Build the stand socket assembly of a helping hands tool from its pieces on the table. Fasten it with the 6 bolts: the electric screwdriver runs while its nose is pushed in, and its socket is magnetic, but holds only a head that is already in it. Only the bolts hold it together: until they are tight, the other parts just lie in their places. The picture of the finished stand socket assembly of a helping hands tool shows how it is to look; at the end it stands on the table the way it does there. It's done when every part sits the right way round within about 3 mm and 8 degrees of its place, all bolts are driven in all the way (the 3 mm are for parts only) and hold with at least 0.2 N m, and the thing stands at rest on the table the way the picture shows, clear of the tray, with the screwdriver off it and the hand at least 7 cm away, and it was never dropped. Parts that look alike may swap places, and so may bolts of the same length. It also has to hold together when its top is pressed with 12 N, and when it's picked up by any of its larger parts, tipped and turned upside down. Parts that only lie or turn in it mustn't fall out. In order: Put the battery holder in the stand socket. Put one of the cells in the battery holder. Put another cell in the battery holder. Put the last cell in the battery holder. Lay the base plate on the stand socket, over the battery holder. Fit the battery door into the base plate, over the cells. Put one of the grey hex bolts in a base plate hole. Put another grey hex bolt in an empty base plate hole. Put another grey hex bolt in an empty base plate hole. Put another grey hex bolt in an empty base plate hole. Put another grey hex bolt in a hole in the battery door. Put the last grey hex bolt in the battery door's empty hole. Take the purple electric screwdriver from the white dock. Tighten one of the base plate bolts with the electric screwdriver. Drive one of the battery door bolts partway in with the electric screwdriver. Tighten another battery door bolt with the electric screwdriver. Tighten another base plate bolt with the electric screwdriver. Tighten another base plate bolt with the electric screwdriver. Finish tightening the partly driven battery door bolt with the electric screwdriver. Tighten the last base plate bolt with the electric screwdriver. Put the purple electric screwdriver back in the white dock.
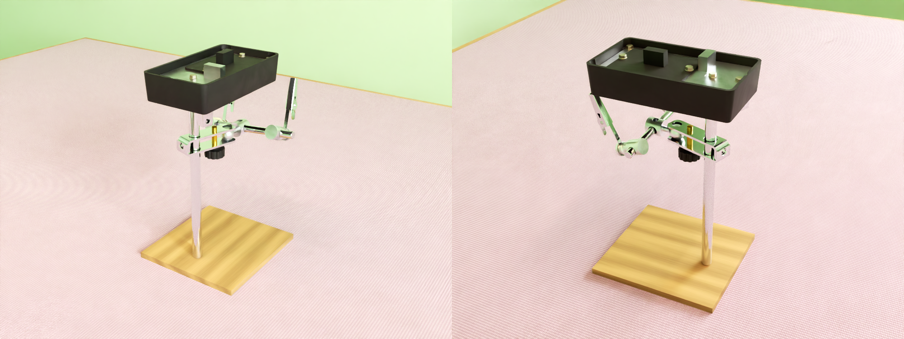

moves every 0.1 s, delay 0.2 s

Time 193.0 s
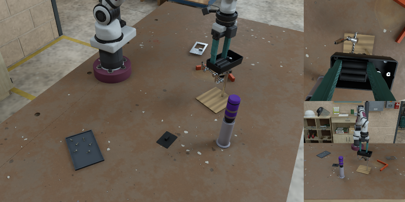C541 R561647473500600500578500562048

R500500499
hold
hold
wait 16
R500500500500500501506
hold
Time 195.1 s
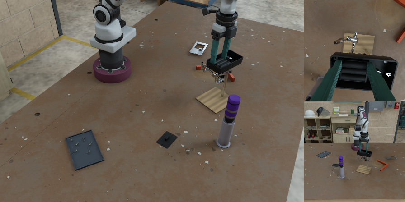C541 R561647472500600500578500562048

R500500500500500500500
hold
hold
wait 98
R500497501
R499487502500499500500
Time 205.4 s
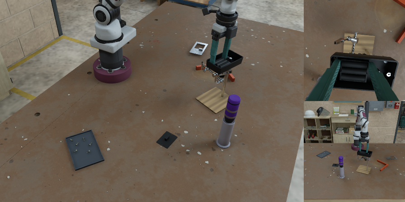C541 R561647472499600500578501562054

R497480506500494500470
R492483520500483500500
R488491532500473500500
R486498538500467500500
R485503538500464501500
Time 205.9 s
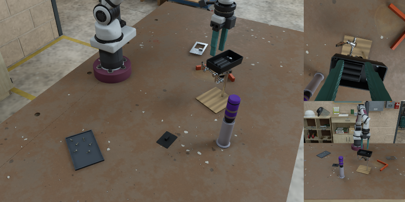C541 R558640480500600500563500578026

R485506537501463501500
R486507535501463501500
R488508533501463501500
R489509532501463501500
R491511531501463501500
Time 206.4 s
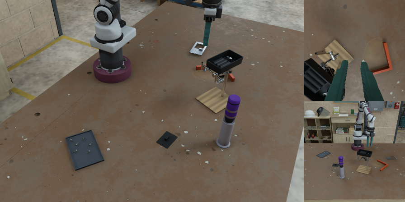C541 R551643498500600499502501600024

R492511530501464500500
R494512529501464500500
R496513528501464500500
R497513527501464500500
R498514527501464500500
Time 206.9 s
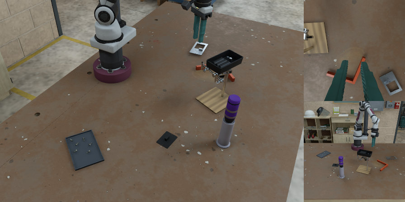C541 R547650514500600499434501575024

R501514526501464500500
R503515526500464500500
R505515527500464500500
R506516527501464500500
R508517528501464500500
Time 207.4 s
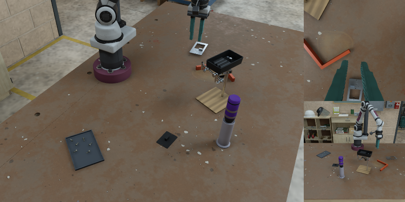C541 R549657527500600499403501525024

R509518529501464500500
R511518530501463500500
R513519532501464499500
R515520533501464499500
R515522534501465500500
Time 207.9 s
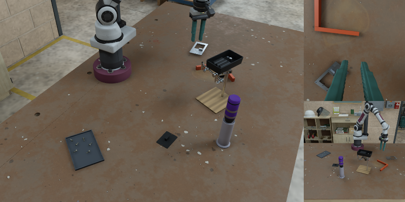C541 R554666543500600499408500460024

R516522534501466500500
R515523533501469499500
R513522529502474499500
R511521524502480499500
R509520517501486499500
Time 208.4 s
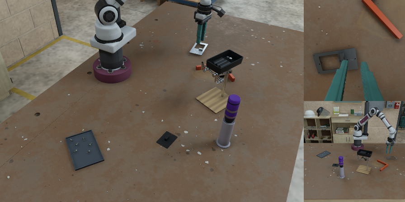C541 R562678560500600500446500416024

R506517511501492499500
R503510505501497499500
hold
hold
hold
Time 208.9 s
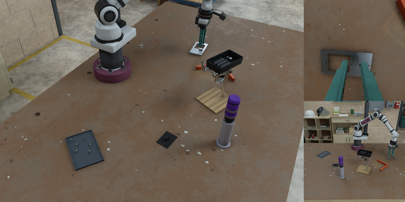C541 R564685566500600501459501409024

R501500500500500500500
hold
R500500500
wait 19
R500502499
R500507498
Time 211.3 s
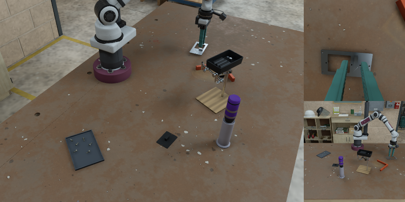C541 R564685566501600501459501409024

R499511498500499500500
R499513498
R500512499
R500510500
R500507500
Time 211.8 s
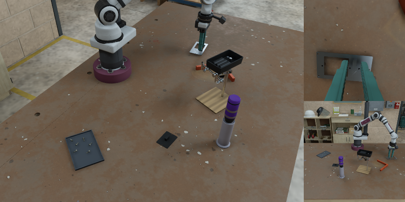C541 R564690565500600501460501409024

hold
hold
R500500500500500500476
hold
hold
hold
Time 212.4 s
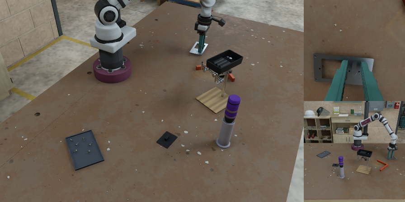C541 R564692565500600501460501409012

hold
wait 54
R500497500
R500486500
R500474500500501500500
R501463498500504500500
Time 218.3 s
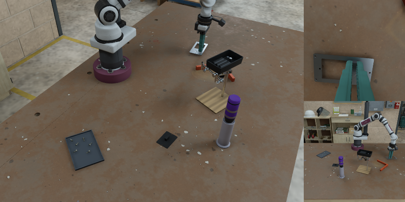C541 R564691565500600501460501409007

R501455495500509500500
R502450489500516500500
R504449484500522501500
R505453479500529501500
R505457476500535501500
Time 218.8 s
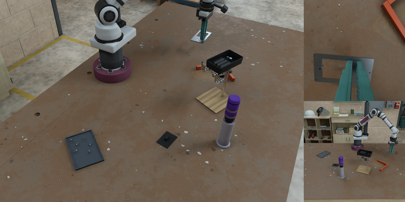C541 R565669561501600501445502417007

R505463474499537501500
R506469473499537500500
R506474473499538500500
R506477472500538500500
R506480471500538501500
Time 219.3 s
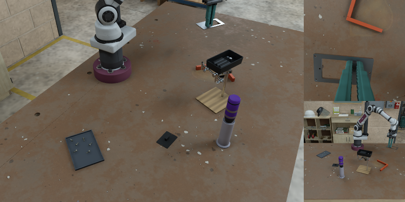C541 R567649548501600501406501465007

R506482471500537500500
R505484471499537500500
R504486470499537500500
R504487470500537500500
R504488470500537500500
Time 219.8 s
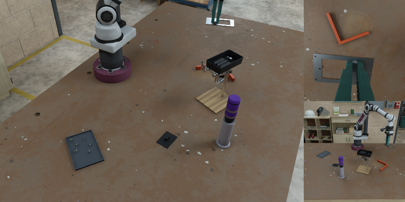C541 R569639531501600500408501539007

R504489470500537500500
R504490469499536500500
R504492469499536500500
R503493468500537500500
R502494467500537500500
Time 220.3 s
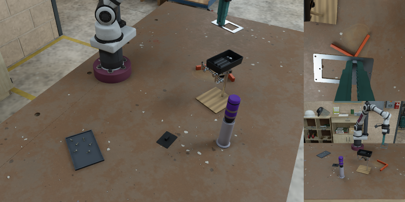C541 R571634517500600500446501584007

R501495466499536500500
R501497466499536500500
R500498465500537500500
R500499464499537500500
R499500463499536500500
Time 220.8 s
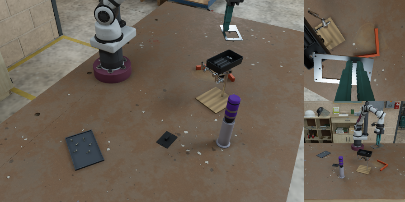C541 R571631500499600500511500599007

R499503464499533500500
R499505466499531499500
R498508470499527499500
R498511475499522500500
R499515485499513500500
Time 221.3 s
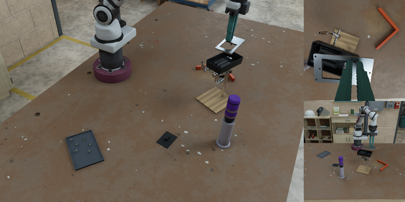C541 R571633482499600500567500574007

R500516494500506500500
R500510499
R500503500
hold
hold
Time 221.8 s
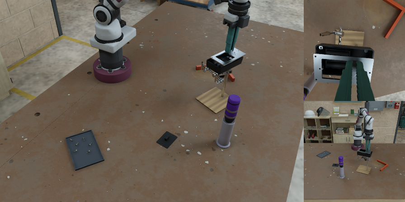C541 R570640476499600500579500561007

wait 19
R500499500499500500500
R499500501498500498500
R498501502498500497500
R498502503498500496500
R498502504498500496500
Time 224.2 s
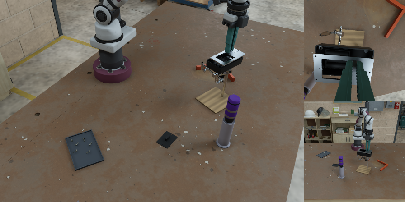C541 R570640477502600498579500562007

R497502504498500496500
R498502503499500497500
R499503502
R500502501
R500502500
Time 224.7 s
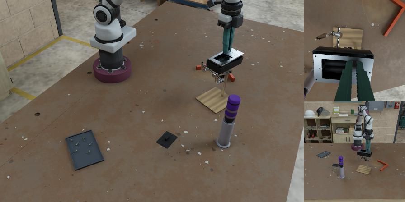C541 R569641478508600496579496561007

R500502499
R498501500
R497500500
R498501500502500502500
R499502500504500504500
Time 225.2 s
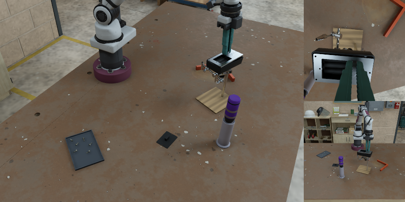C541 R568642478507600496579496561007

R500503500504500504500
R500503500503500502500
R501501501
R501500501
R501501501499500501500
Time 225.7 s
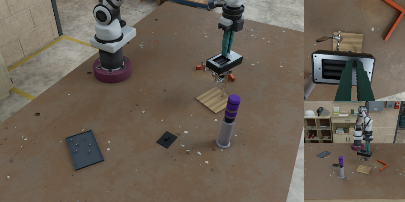C541 R569644478503600502579496561007

R500502500499500502500
R500503500499500502500
R500502500
R500502500499500501500
R500502500
